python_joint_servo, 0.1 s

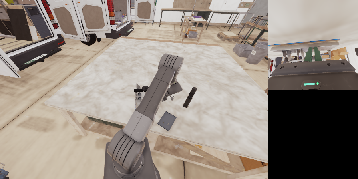R joints 42 68 61 43 86 -138, 508 -263 37, 14 78 -61, -98 18 0, 9. Torso joints 449. Base. Camera -86 -13 736, 73 -10 -68, -13 -99 0
arm.servo_j([0.729, 1.187, 1.068, 0.744, 1.501, -2.415])
arm.gripper.move(0.009)
torso.move(0.449)
base.move(0.000, 0.000, 0.000)

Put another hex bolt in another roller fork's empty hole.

arm.servo_j([0.736, 1.177, 1.059, 0.738, 1.520, -2.406])
arm.gripper.move(0.017)
